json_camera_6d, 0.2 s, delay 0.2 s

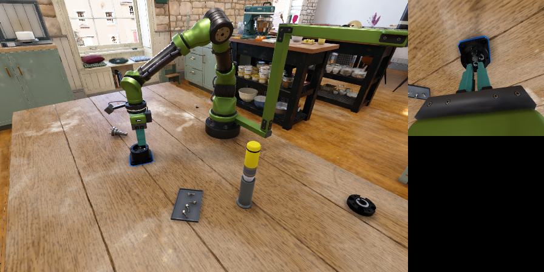R -233 17 760, -2 86 52, -32 -50 81, 12. Camera 494, 1 -85 -52
{"arm": {"position": [-0.233, 0.017, 0.760], "rotation": [-0.947, 0.148, -0.286, -0.321, -0.495, 0.807], "gripper": 0.012}}

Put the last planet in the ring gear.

{"arm": {"position": [-0.224, 0.011, 0.760], "rotation": [-0.947, 0.150, -0.285, -0.321, -0.497, 0.806], "gripper": 0.044}}
